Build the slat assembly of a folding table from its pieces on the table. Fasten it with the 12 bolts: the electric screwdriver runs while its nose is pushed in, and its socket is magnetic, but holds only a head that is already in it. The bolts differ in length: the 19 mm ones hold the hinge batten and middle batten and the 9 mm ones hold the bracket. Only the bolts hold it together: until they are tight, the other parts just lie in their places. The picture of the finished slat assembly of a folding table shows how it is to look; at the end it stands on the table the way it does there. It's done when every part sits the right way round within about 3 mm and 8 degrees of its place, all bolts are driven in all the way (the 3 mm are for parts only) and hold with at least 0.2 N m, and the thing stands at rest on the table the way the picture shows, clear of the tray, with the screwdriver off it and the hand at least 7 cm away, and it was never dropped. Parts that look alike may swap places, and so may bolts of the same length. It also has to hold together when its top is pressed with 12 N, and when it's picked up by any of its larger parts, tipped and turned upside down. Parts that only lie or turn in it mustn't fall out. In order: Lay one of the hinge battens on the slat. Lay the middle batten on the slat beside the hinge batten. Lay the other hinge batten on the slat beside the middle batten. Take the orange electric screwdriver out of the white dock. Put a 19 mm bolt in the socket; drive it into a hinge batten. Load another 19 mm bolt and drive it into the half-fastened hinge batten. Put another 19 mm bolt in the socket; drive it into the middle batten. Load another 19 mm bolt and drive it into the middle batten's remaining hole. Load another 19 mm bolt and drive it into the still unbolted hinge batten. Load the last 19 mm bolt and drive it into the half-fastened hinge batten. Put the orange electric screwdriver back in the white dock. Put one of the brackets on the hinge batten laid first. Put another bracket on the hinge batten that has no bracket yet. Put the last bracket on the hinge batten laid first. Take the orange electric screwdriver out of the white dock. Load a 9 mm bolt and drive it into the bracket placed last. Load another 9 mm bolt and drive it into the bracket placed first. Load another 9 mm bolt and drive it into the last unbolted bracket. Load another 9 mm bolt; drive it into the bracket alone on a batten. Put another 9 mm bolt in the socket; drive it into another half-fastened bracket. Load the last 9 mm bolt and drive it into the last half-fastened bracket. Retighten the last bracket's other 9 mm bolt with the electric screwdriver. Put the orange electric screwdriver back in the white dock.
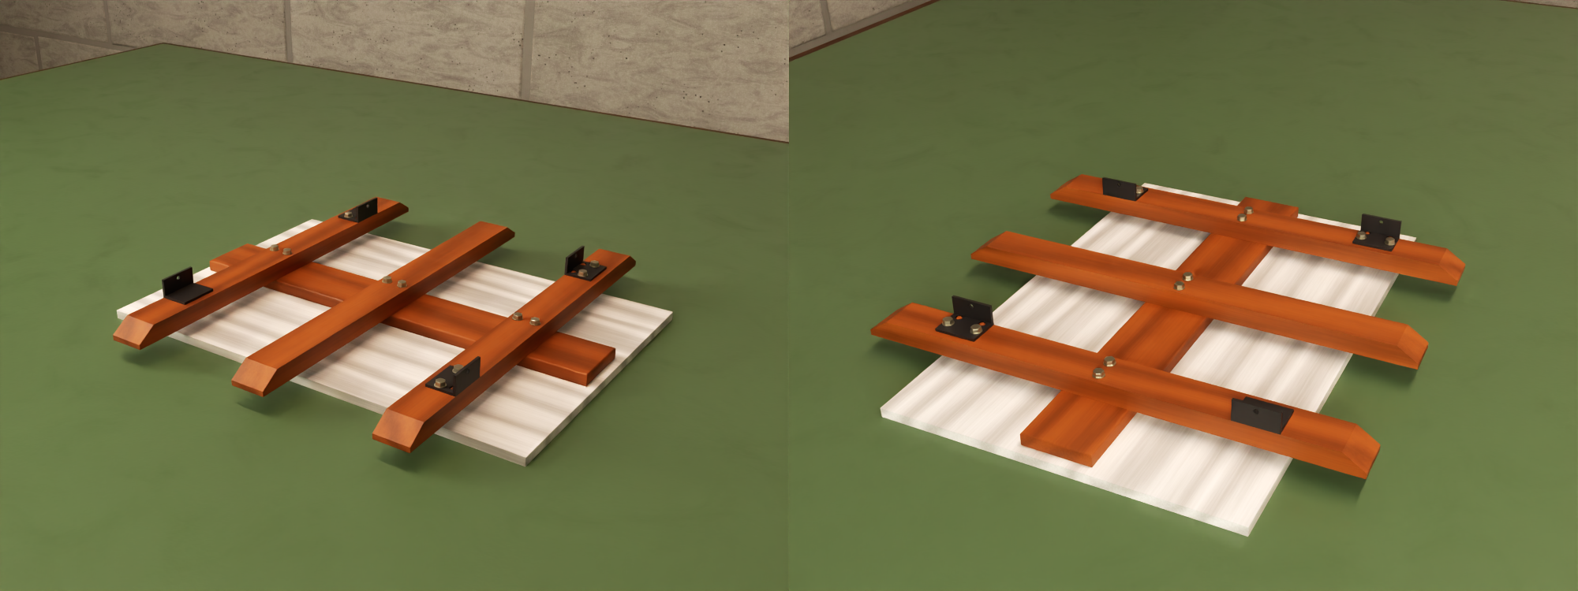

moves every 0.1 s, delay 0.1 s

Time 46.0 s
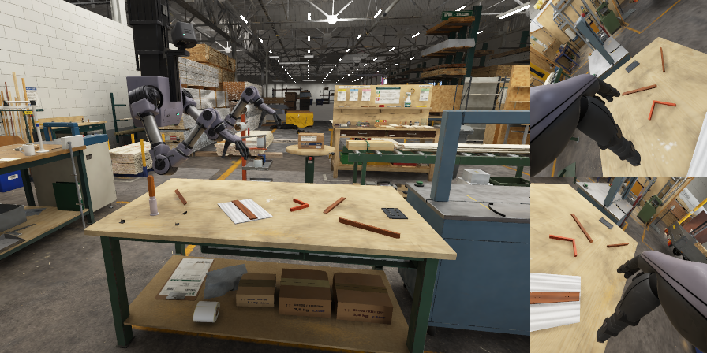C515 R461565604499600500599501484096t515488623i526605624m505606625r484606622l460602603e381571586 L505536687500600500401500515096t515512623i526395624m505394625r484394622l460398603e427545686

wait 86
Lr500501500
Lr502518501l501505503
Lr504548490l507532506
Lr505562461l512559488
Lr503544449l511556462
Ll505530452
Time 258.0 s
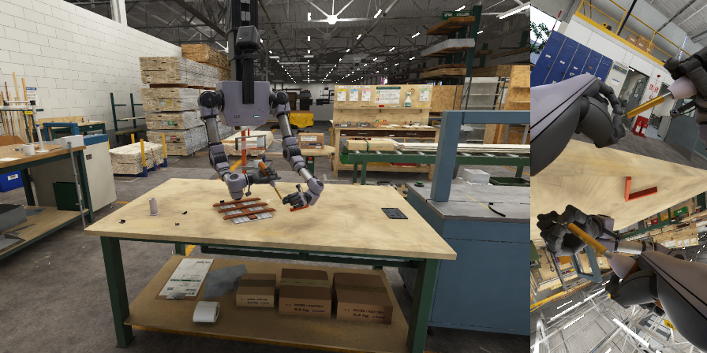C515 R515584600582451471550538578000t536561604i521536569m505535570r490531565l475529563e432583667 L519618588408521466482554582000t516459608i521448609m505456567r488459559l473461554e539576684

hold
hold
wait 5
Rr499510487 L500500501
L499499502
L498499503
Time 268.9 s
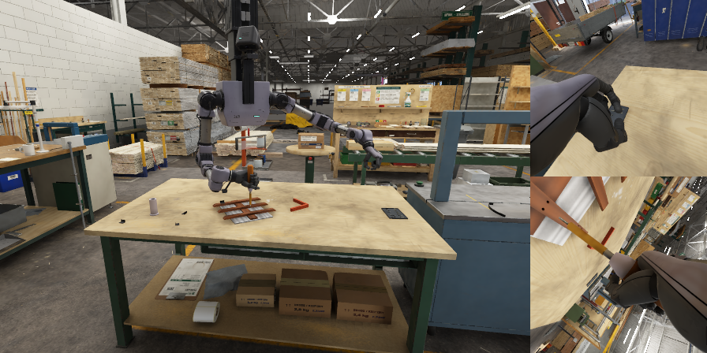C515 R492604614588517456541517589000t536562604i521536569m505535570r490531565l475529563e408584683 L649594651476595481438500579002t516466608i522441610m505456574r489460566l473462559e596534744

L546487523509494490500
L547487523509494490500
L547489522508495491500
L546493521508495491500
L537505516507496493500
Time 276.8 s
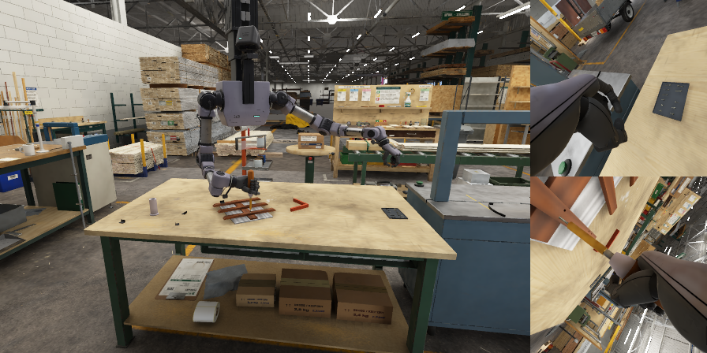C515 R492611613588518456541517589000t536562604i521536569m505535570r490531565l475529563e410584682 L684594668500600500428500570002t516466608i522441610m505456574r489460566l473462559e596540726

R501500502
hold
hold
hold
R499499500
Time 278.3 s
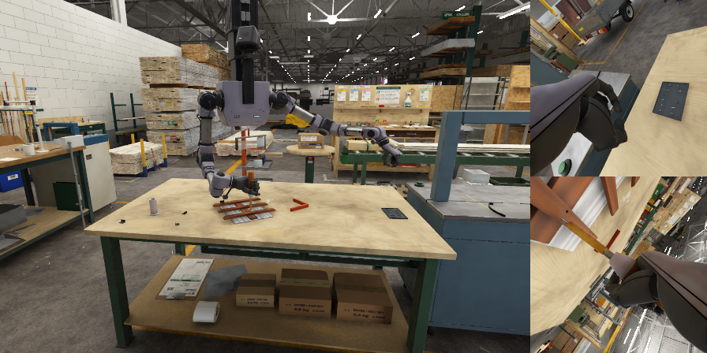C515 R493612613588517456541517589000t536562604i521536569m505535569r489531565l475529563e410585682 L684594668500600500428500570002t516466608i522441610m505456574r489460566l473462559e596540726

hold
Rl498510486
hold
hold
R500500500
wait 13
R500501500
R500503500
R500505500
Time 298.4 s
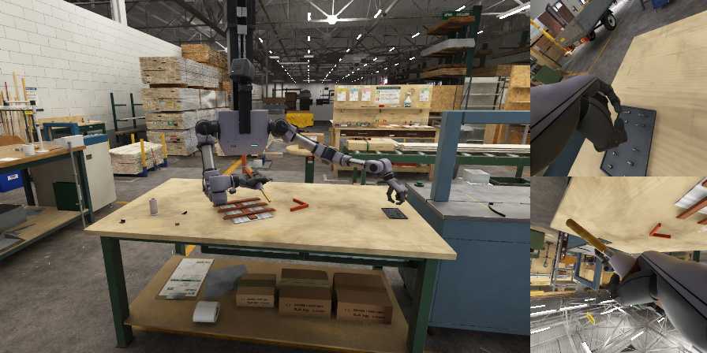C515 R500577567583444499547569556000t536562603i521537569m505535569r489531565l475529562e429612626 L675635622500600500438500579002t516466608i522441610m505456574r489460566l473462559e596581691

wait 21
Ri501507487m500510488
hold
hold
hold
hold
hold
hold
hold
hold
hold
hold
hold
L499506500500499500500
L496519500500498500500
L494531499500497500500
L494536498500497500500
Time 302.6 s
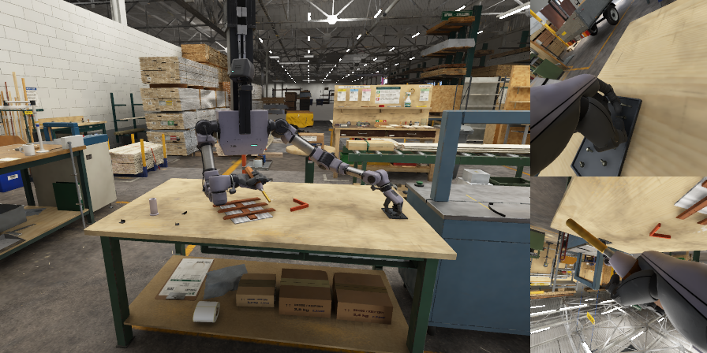C515 R500577567583444499547569556000t536562603i521537569m505535569r489532565l475529562e429612626 L673651622500600501435499576002t516466608i522441610m505456574r489460566l473462559e591588686

hold
Rr499509487
hold
hold
hold
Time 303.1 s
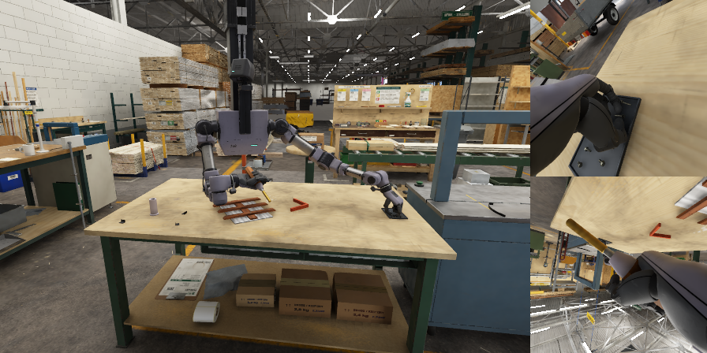C515 R500577567583444499547569556000t536562603i521537569m505535569r489531565l475529562e429612626 L673652622500600500435500576002t516466608i522442609m505456574r489460566l473462559e591588685

hold
L500501500
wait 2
L500502500
hold
Lt500497500i500502500
L499501500t500498499i500502499
Lt500496498i500504498m500500497r500500498l500500498
Rl498509485 Lt500494498i499505498r500500497
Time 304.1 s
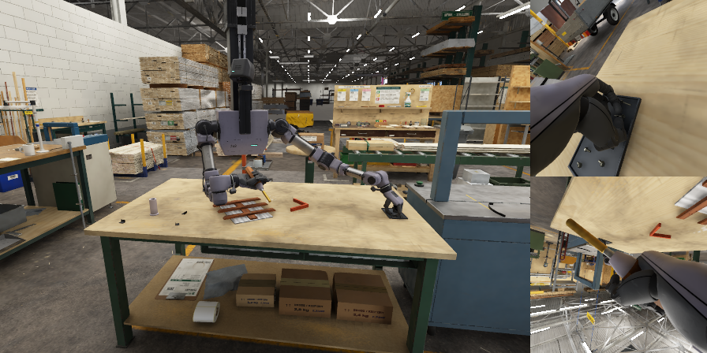C515 R500577567583444499547569556000t536562603i521537569m505535569r489531565l475529562e429612626 L673652622500600500435500576000t516464607i522444609m505456574r489460566l473462559e591588685

L500501500m500500497r500500497l500500497
Li500503499m500500497r500500497
Lt501497500i500503499m500500497r500500497l500500498
L500501500t501497499m500500497l500500498
Rl498509486 Li500504498m500500497r500500497l500500498
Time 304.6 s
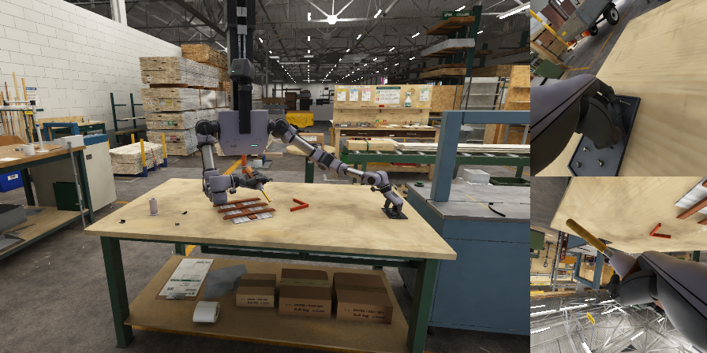C515 R500577567583444499547569556000t536562603i521537569m505535569r489531565l475529562e429612626 L673652622500600500435500576000t516460606i521447608m505456569r489460561l473462556e591588685

Rr499509486 L500502500t501498500i500503499m500500497l500499498
Lt500499500i500502499r500499498l500499498
hold
Lm500500501r500499500l500499500
Lr500500501l500500501
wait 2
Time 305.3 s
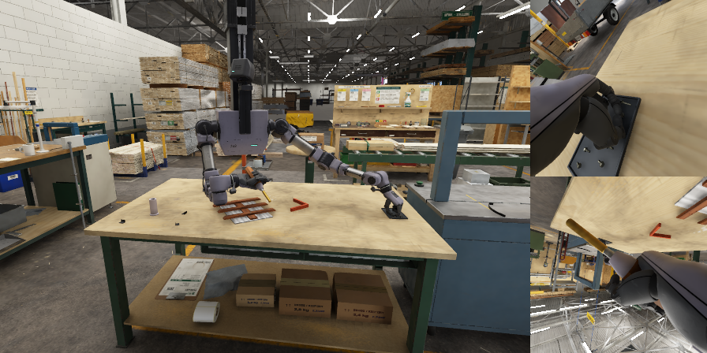C515 R500577567583444499547569556000t536562603i521537569m505535569r489531565l475529562e429612626 L673652622500600500435500576000t515460606i521448608m505456566r488459559l473461554e591588685

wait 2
Rr499509487
L499497500r500500501
L499485500m500500501
L496472497500501500500
L487466489499502500500
L475471481500503500500
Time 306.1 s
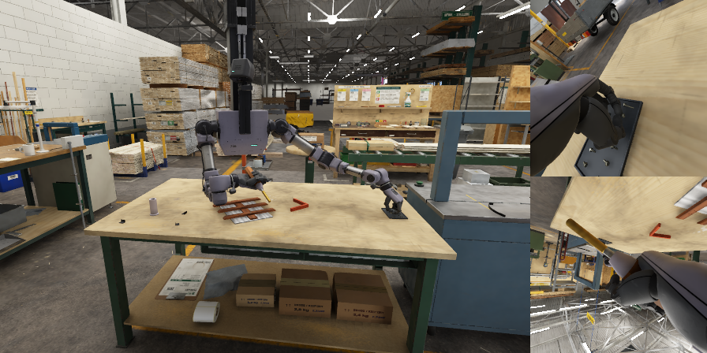C515 R500577567583444499547569556000t536562603i521537569m505535569r489531565l475529562e429612626 L672647621500600501435500576000t515460606i521447608m505456567r488459560l473461554e592587689

L465483473500505501500
L460492469500506501500
L457494466500506501500
L455492466500506500500
L455492466499506500500
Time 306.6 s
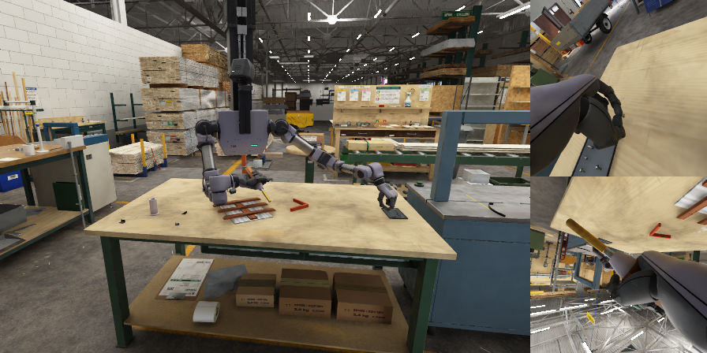C515 R500577567583444499547569556000t536562603i521537569m505535569r489531565l475529562e429612626 L655638608500600501441499581000t515460606i521447608m505456567r488459560l473461554e591590692

L456493467500506501500
L457493468500506501500
L458492468500506500500
L458494469500506500500i500502499
L457495469500506501500
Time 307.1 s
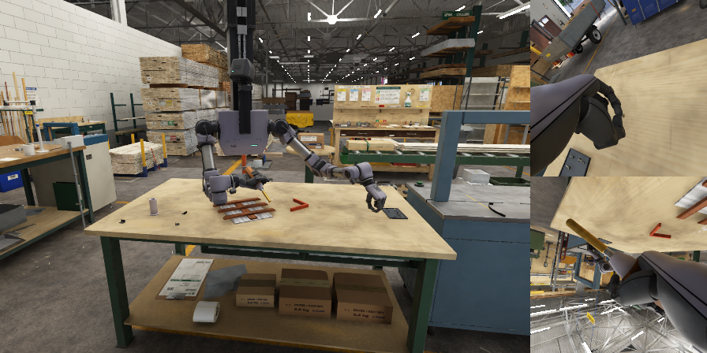C515 R500577567583444499547569556000t536562603i521537569m505535569r489531565l475529562e429612626 L633634591500600500450500587000t515460607i521447608m505456567r488459560l473461554e581599683

L456495467500506501500t501498500
L458494468500506500500
L464494472500505500500i500503499
L474495479500503500500
L486497488500502500500
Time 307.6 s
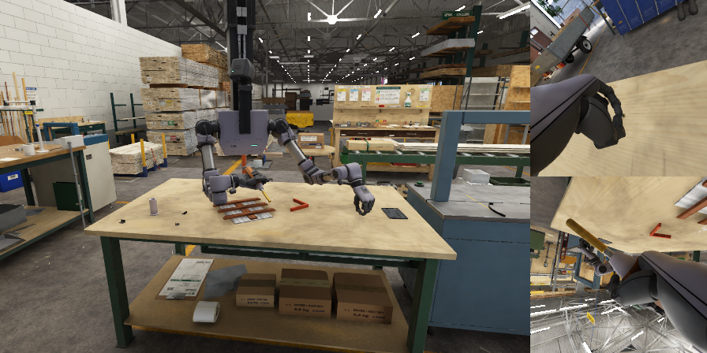C515 R500577567583444499547569555000t536562603i521537569m505535569r489531565l475529562e429612626 L612631575500600500459500591000t516459607i521447608m505456567r488459560l473461554e568606667

hold
Lt501497499i500503498
hold
L500500500
R500498499l498509487 L500498500
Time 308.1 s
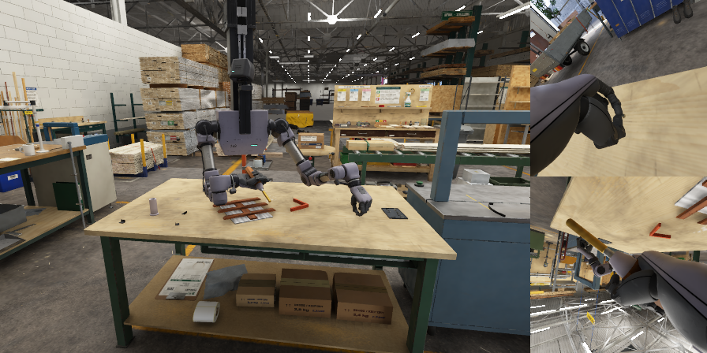C515 R500577567583444499547569556000t536562603i521537569m505535569r489531565l475529562e429612626 L608630572500600500460500592000t516459607i521448609m505456567r488459560l473461554e565607664

R500493500m500511490e500494500 L500493500e500494500
R500486500e500487500 L500487500e500487500
R501480500e500480500 L500481499e500480500
R501475499e500475500 L500476500e500475500
R501470499r499510488e500470500 L500471500e500470500
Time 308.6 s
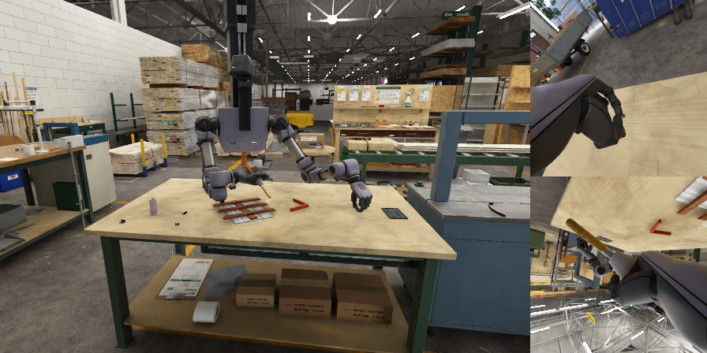C515 R500571567583444499547569556000t536562603i521537569m505536569r489531565l475529562e429608626 L608624572500600500460500592000t516459607i521448609m505456567r488459560l473461554e565602664

R500466499e500466500 L501467500e500466500
R500465500m500510489e499462501 L500465499e499462500
R500463500l498509486e499458503 L500463499e498457501
R500462500e499453504 L500462500e497453502
R500463500e498450506 L500464500e495451503
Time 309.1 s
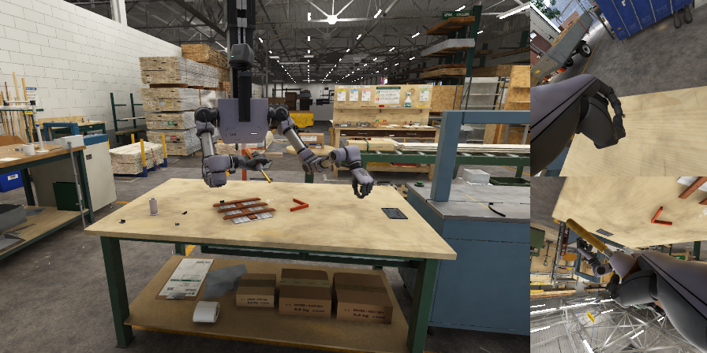C515 R500553567583445499547569556000t536562603i521537569m505536569r489532565l475529562e430594624 L608607572499600500461500592000t516459607i521448609m505456567r488459560l473461554e566589663

R500466500e497449508 L500467500e494449504
R500471500r499509487e497450510 L499472500e493451505
R500476500e497452511 L499476500e492453506
R500481500e496457511 L499482500e491458507
R500487500e496463511 L500488500e492464507
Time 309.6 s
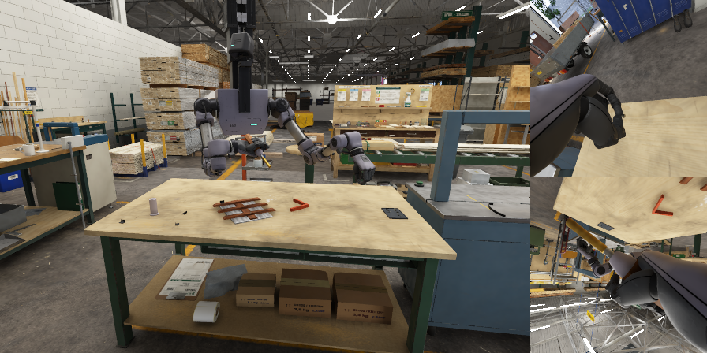C515 R500538567583445499546569556000t536562603i521537569m505536569r489532565l475529562e430581623 L608591572499600500461499592000t516459607i521448609m505456567r488459560l473461554e567575662

R500494500m500510488e497472510 Le492473506
Re497480508 Le494481505
Li500504498
L500500500
hold
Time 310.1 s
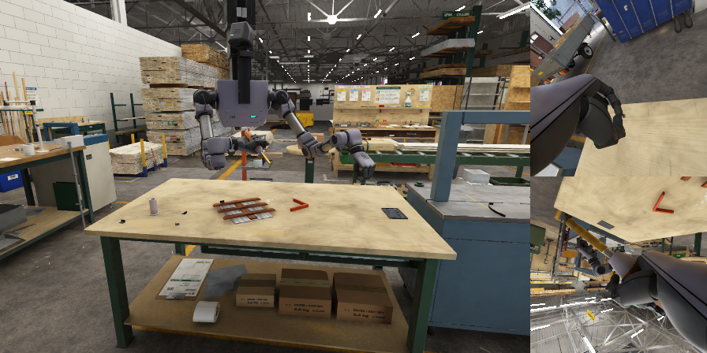C515 R500536567583444499547569556000t536562603i521537569m505535569r489532565l475529562e429571626 L608590572499600500461500592000t516459607i521448609m505456567r488459560l473461554e565566664

hold
B499500501
B491503511
B479508528
Rr499509486 B467513543
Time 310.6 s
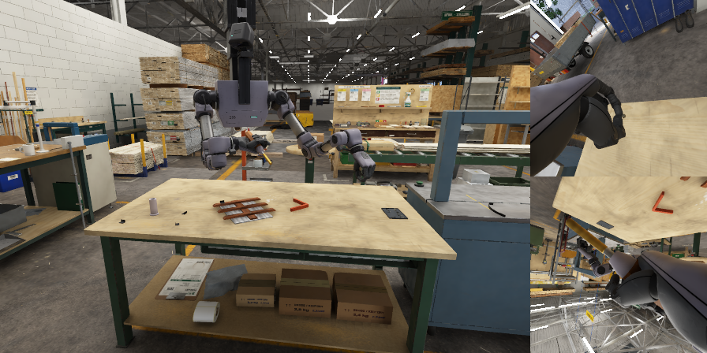C515 R502536569583445501546569556000t536562603i521537569m505535569r489532565l475529562e430571626 L610589576499600500459500591000t516459607i521448609m505456567r488459560l473461554e565566666

B463514548
B470512539
B484506521
hold
hold
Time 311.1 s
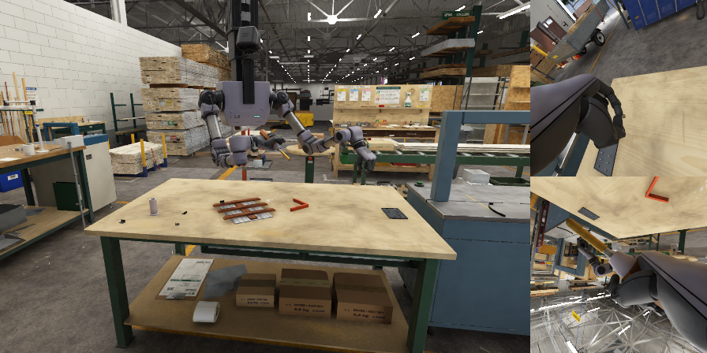C515 R519536590582444510539568562000t536562603i521537569m505535569r489531565l475529562e440571638 L625589611499600500448500585000t516459607i521448609m505456567r488459560l473461554e569566695

hold
hold
hold
hold
hold
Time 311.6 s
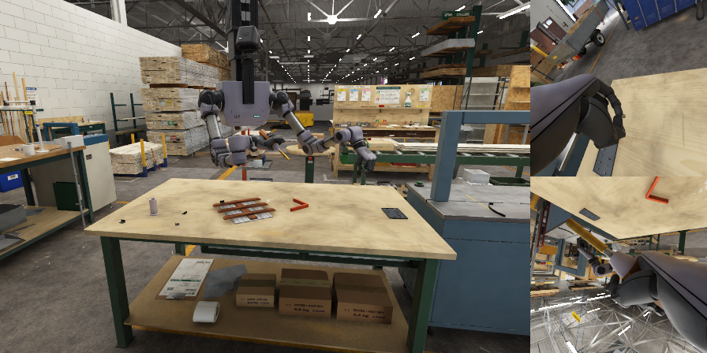C515 R519536589582444510539569561000t536562603i521537569m505535569r489531565l475529562e440571637 L625589609500600500448500586000t516459607i521448609m505456567r488459560l473461554e569566694

hold
hold
Rl498509485
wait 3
Rr499509487l498509486
R500503502501500501500 L496501499499500501500
R499514506503500502500 L485504496498502505500
R498526511505500503500 L472509493496503509500
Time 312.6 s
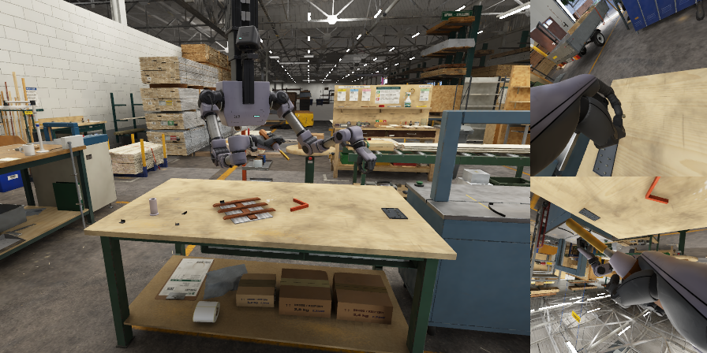C515 R519536589583444510539569562000t536562603i521537569m505535569r489531565l475529562e440572638 L624589609499600500448500586000t516459607i521448609m505456567r488459560l473461554e569566694

R496536514508500503500 L460514490494504512500
R494541516509500504500 L454518489493505514500
R494545516510500504500 L450519489492505516500
R495544516509500505500 L451519489492505516500
R496541516509500504500 L453518490492505515500
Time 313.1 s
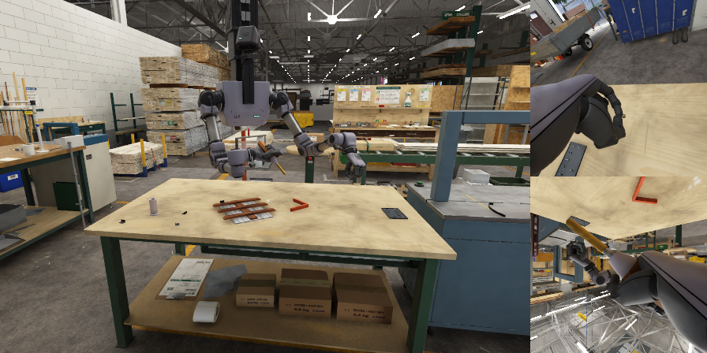C515 R516555596585448503535562570000t536562603i521537569m505535569r489531565l475529562e436578649 L604596604478597490455499589000t516459607i521448609m505456567r488459560l473461554e562571697

R496541516509500504500 L454518490492505515500
R497542517510500504500 L452517491492505515500
R500541514509500504500 L451517490492505515500
R505535505506500504500 L451517490492505515500
R507525498 L453519490492505516500
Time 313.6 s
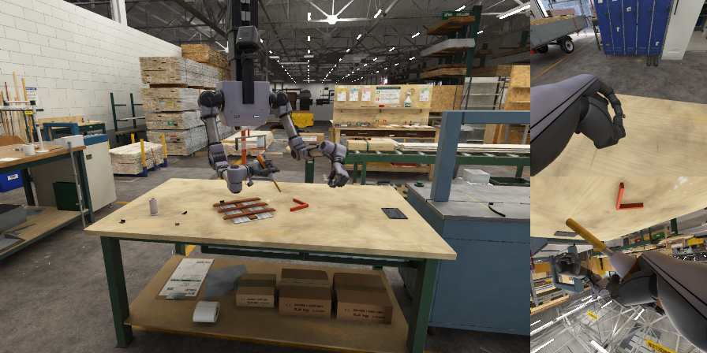C515 R515577604588453494532551580000t536562603i521537569m505535569r489531565l475529562e433581659 L578605598453586480463501593000t516459607i521448609m505456567r488459560l473461554e552577700

R505511496 L453518488492505516500
L452519488493505515500
L451519489493505515500
L451520489492505515500
L453519488492505515500
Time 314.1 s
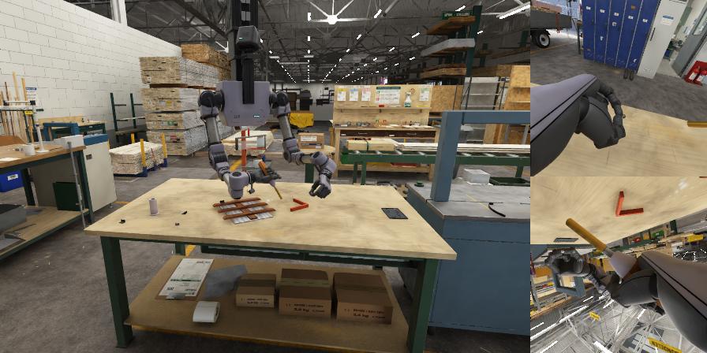C515 R517584603589455493531550581000t536562603i521537569m505535569r489531565l475529562e433581658 L552614592430567476471504596000t516459607i521448609m505456567r488459560l473461554e541580699

L453520487492505515500
L453520486492505515500
L458514490494504513500
R500500500 L467501498496503509500
Rm500510489 L479492504497502504500
